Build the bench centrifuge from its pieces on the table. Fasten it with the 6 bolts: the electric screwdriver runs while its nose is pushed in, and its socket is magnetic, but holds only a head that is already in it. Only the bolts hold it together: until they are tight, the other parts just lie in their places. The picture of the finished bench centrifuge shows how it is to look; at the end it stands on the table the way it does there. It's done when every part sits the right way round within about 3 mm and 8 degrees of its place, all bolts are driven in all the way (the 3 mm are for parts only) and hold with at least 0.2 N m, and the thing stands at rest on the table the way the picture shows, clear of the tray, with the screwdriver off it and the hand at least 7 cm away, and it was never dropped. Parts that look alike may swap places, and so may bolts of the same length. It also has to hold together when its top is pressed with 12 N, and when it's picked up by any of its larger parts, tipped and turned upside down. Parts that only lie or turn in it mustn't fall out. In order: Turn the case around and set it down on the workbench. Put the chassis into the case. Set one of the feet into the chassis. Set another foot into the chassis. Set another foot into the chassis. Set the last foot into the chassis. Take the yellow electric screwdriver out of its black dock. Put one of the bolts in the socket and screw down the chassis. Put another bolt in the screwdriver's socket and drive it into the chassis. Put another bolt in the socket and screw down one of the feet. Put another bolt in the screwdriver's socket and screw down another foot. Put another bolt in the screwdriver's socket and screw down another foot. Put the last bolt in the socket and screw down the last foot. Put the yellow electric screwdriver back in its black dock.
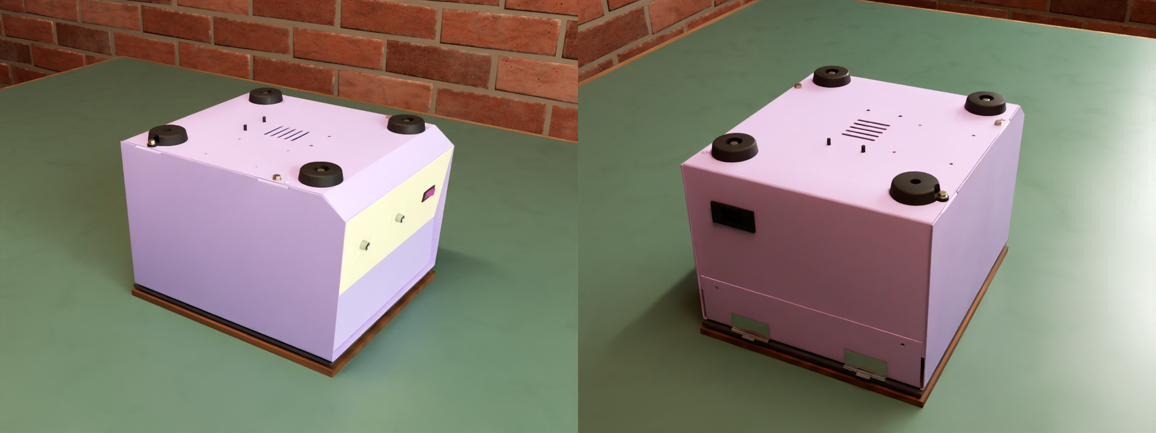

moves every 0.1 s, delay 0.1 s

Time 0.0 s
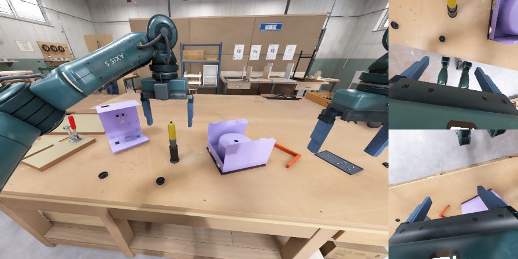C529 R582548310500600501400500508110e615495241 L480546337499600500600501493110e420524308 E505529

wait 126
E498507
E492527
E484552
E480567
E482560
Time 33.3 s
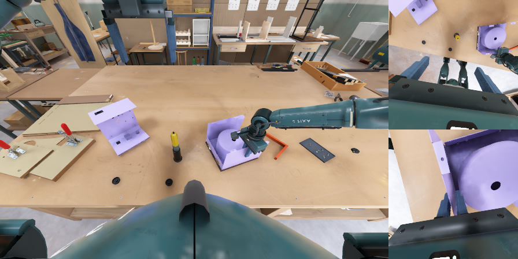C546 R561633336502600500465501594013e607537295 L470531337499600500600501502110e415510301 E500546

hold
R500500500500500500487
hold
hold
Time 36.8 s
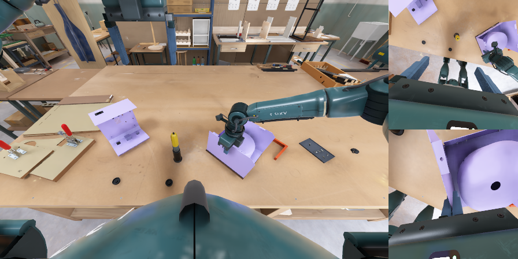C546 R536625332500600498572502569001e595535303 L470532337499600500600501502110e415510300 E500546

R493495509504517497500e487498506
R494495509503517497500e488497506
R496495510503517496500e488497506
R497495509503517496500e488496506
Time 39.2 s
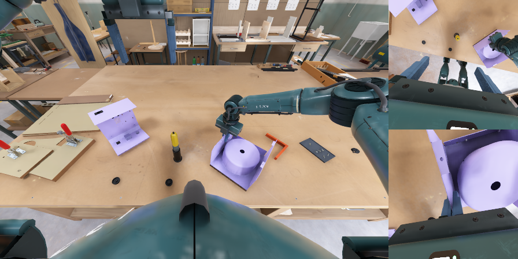C546 R537631354499600501578501437001e586541307 L470531337499600500600501502110e415510300 E500546

R501500499e495499502 Le498497500
Re496498501
R501498498e497497501
Re498497501 Le499501500
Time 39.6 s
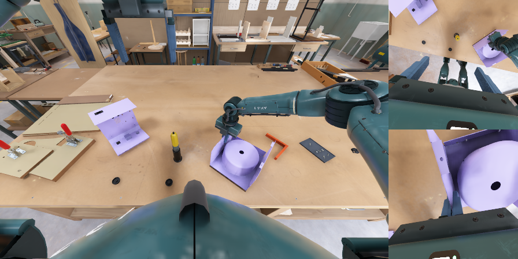C546 R536633355499600500577501437001e585542308 L470532337499600500600501502110e415510300 E500546

Re499496500 Le498498501
Re499495500
Re498496501
R501501499499500500514
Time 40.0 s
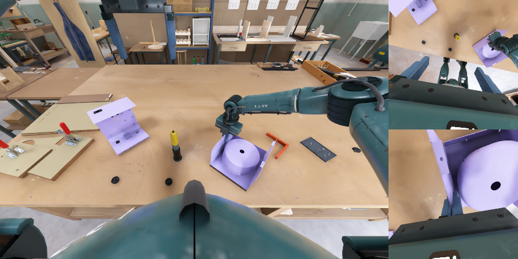C546 R537631355499600500577500437001e585540308 L470530337499600500600501502110e416508300 E500546

R501501499499500501511
hold
hold
R500499500500500499505
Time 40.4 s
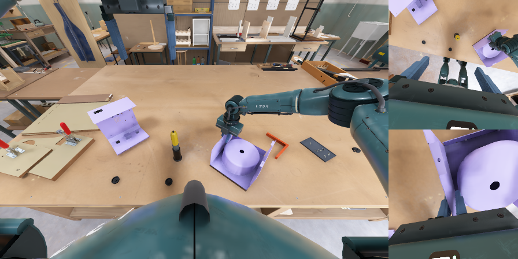C546 R537631355497600499577501437012e585541308 L470530337499600500600501502110e416508300 E500546

R500490499
R501479499500500499509
R501466500
R500456501
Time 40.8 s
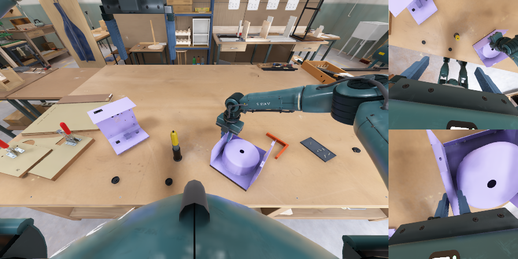C546 R537627354499600499577500437024e586538307 L470530337499600500600501502110e416508300 E500546

R499450500
R499449500
R500455501
R501466501500500500505
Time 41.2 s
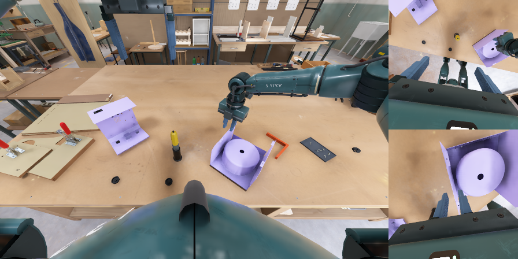C546 R537606355499600499577500437024e589528305 L470530337499600500600501502110e416508300 E500546

R500481500
R500494500500500500497
hold
hold
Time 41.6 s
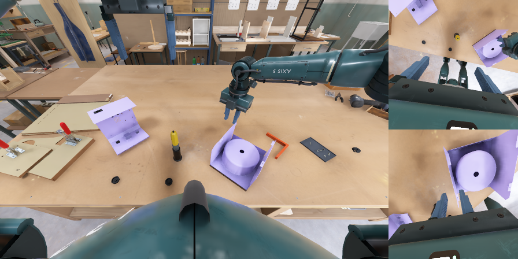C546 R537597355499600499577500437028e590524304 L470530337499600500600501502110e416508300 E500546

R500500500
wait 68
R500499500 L500499500
R500493500e499491500 L500493500e499491498
R500485500e499483500 L500485500e499482498
R500479500e499478500 L500479499e499478499
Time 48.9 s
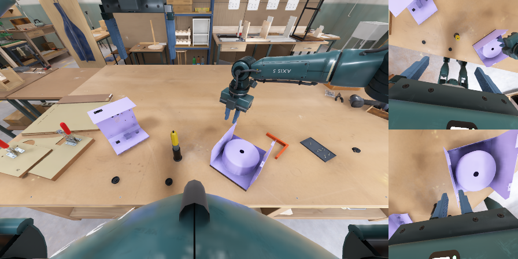C546 R537597355499600499577500437026e590523304 L470529337499600500600501502110e416507300 E500546

R500480500e499479500 L500480500e499479500
R500484500 L500484500
R500492500e500491500 L500492500e499492500
hold
